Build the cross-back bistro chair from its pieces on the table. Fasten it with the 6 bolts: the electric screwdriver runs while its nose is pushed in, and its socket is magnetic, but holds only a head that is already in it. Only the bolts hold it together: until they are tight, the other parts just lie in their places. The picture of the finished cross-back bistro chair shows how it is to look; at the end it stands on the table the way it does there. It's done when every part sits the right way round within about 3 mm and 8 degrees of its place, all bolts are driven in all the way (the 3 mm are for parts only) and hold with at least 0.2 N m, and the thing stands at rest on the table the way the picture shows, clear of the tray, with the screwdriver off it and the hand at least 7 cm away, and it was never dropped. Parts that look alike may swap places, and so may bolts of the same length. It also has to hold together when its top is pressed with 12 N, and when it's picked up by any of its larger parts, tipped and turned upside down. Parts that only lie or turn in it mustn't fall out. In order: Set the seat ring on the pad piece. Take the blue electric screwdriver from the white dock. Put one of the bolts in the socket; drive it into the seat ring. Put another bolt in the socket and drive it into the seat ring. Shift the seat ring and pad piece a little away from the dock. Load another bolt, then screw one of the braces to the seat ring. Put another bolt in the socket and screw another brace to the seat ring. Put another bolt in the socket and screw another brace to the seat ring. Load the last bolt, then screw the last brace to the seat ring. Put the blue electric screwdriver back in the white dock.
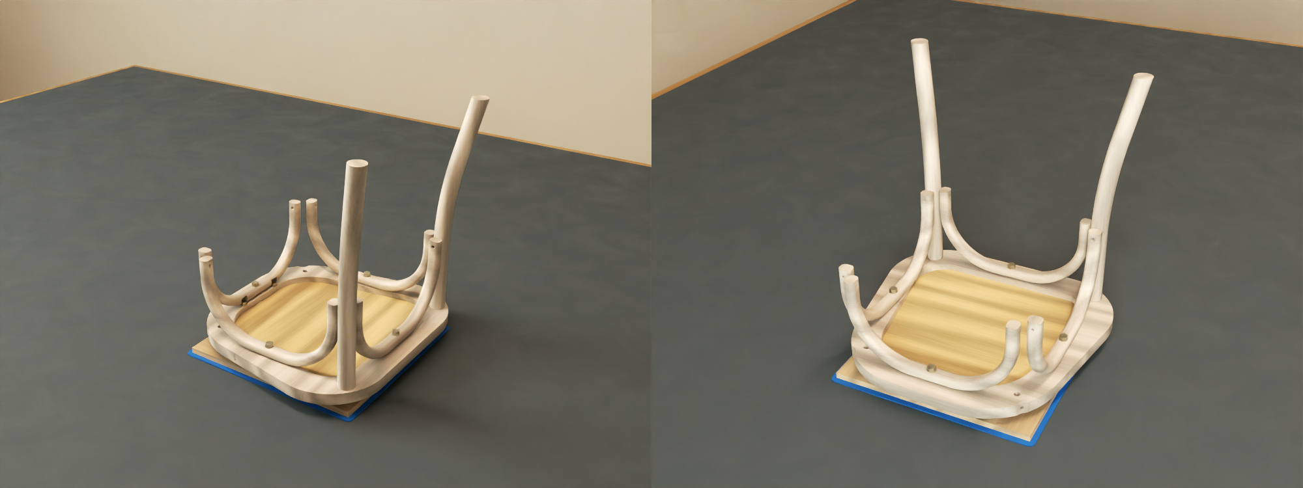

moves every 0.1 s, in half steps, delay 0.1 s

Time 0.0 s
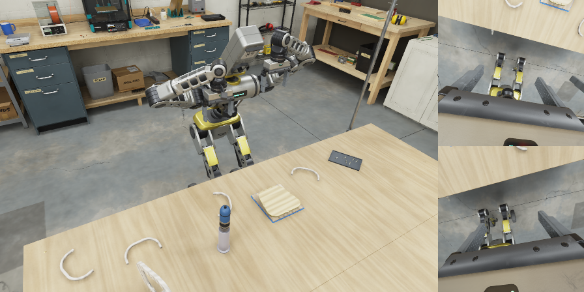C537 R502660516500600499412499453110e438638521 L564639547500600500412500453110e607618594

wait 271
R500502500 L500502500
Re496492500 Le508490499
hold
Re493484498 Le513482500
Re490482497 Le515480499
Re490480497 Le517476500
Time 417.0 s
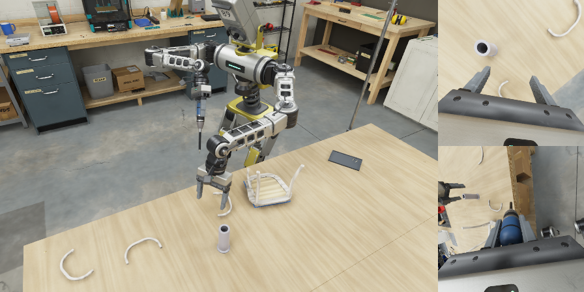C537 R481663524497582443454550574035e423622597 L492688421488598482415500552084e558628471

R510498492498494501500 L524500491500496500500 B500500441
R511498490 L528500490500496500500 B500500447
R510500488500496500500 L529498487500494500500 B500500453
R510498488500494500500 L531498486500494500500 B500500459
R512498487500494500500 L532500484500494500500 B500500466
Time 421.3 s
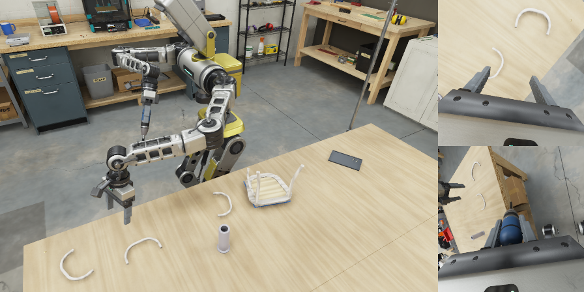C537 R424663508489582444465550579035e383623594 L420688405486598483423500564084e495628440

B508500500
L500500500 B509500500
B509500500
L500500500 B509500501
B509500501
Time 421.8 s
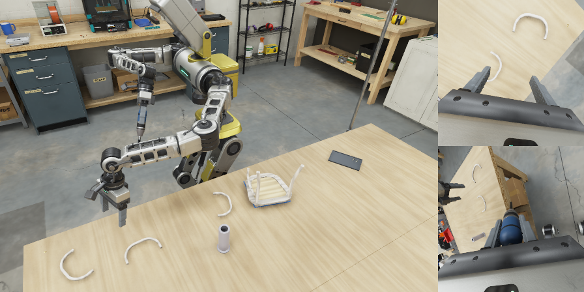C537 R420663506489582444465550579035e379623591 L417688403486598483423500564084e491628438

B510500501
B511500501
B511500501
B511500501
R500498500 B511500500
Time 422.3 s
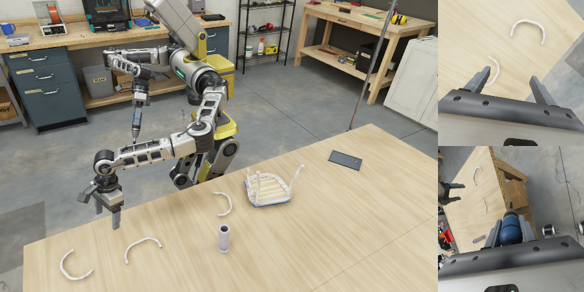C537 R416663503489582444465550579035e374623588 L412688400486598483423500563084e487628435

B511500500
B511500501
B511500501
B510500501
B510500501
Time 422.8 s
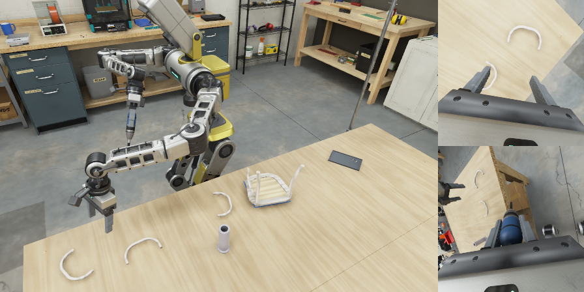C537 R410663500489582444464550579035e368623585 L408688397486598483422500563084e482628432

B511500501
B511500501
B510500500
B510500500
B509500501
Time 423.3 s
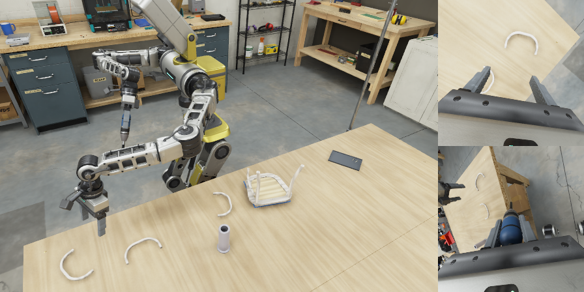C537 R406663497490582444464550579035e363623582 L403688394486598483422500563084e478628429

L500500500 B509500501
B509500501
B508500500
L498500501 B507500500
B507500501
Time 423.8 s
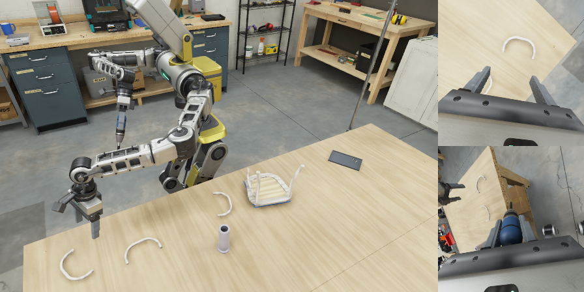C537 R402663495490582444464550579035e359623580 L399688391486598483422500563084e474628427

L502500499 B507500501
L502500499 B506500500
L500500500 B505500500
B504500500
B503500501
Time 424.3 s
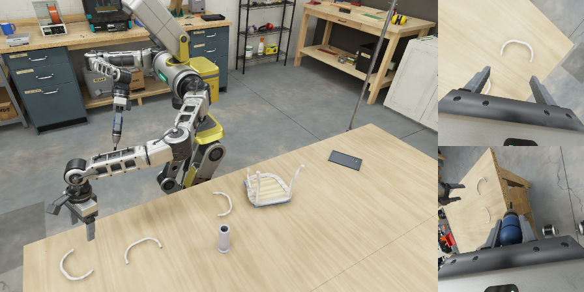C537 R399663493490582444464550579035e356623578 L397688389486598483422500563084e471628425

B503500500
hold
B502500500
hold
hold
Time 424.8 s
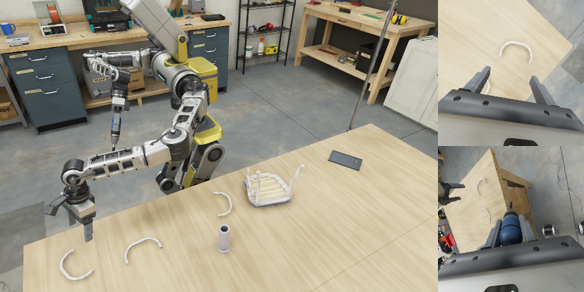C537 R398663492490582444464550579035e355623577 L395688389486598483422500563084e470628425

hold
hold
hold
hold
hold
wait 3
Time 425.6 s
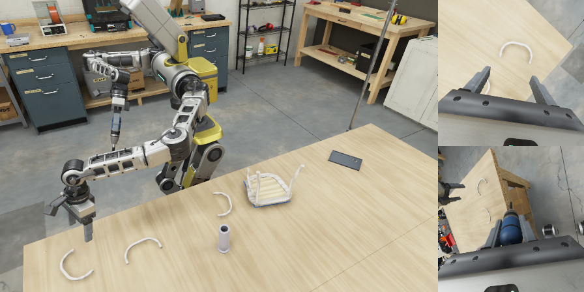C537 R397663492490582444464550579035e355623577 L395688389486598483422500563084e470628425

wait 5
L500502500
L498514501
L494530502497500503500
L486552503489502510500
L482568502480502516500
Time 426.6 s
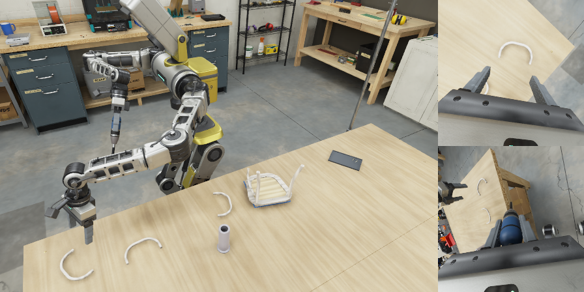C537 R397663492490582444464550579035e355623577 L394692389485597481422500563084e470629425

L484574502479502518500
L485568501481502518500
L492550501489502510500
L496528501
L498510501
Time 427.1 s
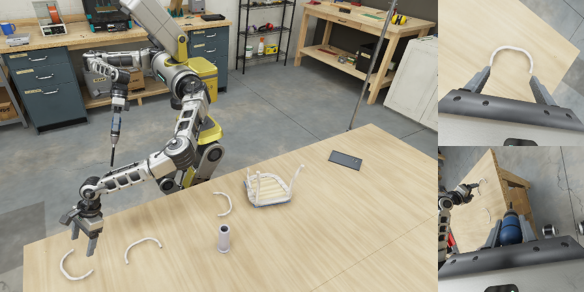C537 R397663492490582444464550579035e355623577 L391709389473591468423500564084e472637425

hold
L500500500
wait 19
L497504497
L493508494
L487518488498498501500
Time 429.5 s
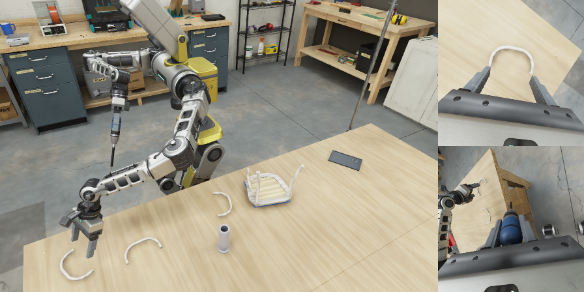C537 R397663492490582444464550579035e355623577 L390710389473591468423500564084e472638425

L480528482498494501500
L481540483
L487546488e466518512
L493544492498498501500
L495536498
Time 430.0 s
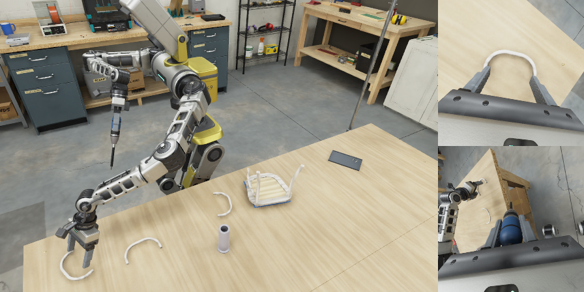C537 R397662492490582444464550579035e355623577 L386720385473590467422500562084e464642428

L500526500
L501514502500500500514
hold
hold
hold
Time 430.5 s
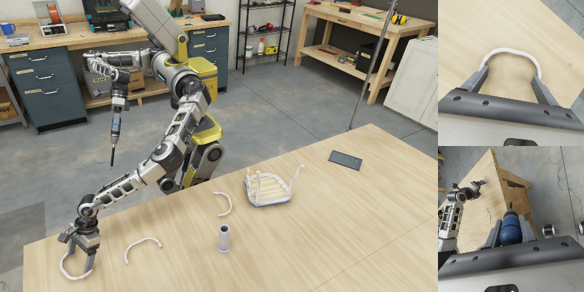C537 R398663492490582444464550579035e355623577 L386724385473590466421500562091e461645430

L502502499
hold
hold
hold
hold
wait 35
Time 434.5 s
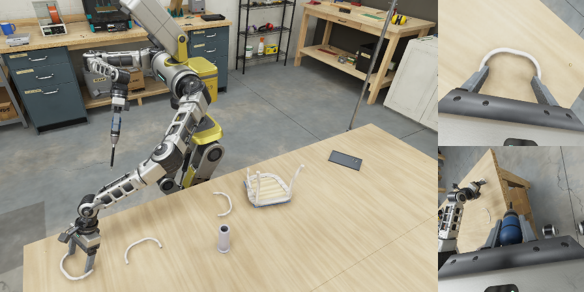C537 R397663492490582444464550579035e355623577 L386724385473590466421500562090e461645429

hold
hold
hold
hold
hold
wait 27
